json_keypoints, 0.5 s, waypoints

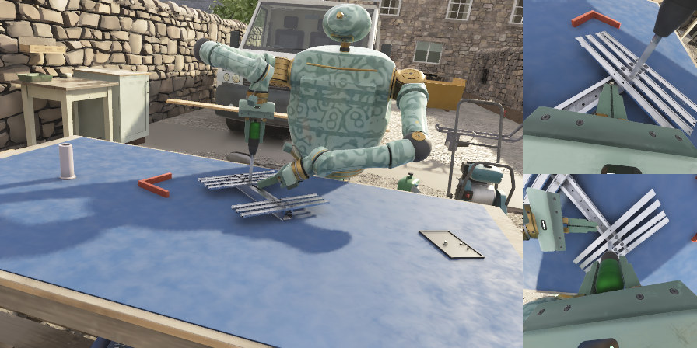R 446 -195 177, 1 0 -100, 41 -91 0, 34. L 485 -140 45, 6 -86 -50, -100 -7 0, 2. Base. Camera 1591 231 457, -90 -31 -31, -35 93 9
{"right": {"points": [445.2, -195.2, 296.9, 434.8, -170.3, 176.9, 457.1, -220.0, 177.0]}, "left": {"points": [477.7, -36.1, 104.6, 474.1, -140.5, 44.6, 495.7, -139.0, 44.7]}, "base": [0.0, 0.0, 0.000]}

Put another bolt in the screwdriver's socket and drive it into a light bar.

{"right": {"points": [445.1, -195.7, 305.1, 436.7, -175.1, 185.1, 454.9, -215.7, 185.1]}, "left": {"points": [478.2, -36.3, 103.4, 475.5, -140.5, 43.1, 495.4, -139.1, 43.2]}, "base": [0.0, 0.2, 0.000]}
